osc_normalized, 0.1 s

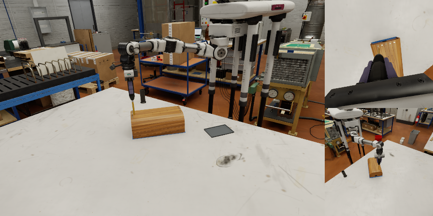R 918 22 282, 0 -1 -100, -40 -91 1, 31. Base. Camera 1323 1011 661, -47 -77 -42, -84 54 -5

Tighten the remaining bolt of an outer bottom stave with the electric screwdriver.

[0.000, 0.000, 0.000, 0.000, 0.000, 0.000, 1.00, 0.000, 0.000, 0.000]
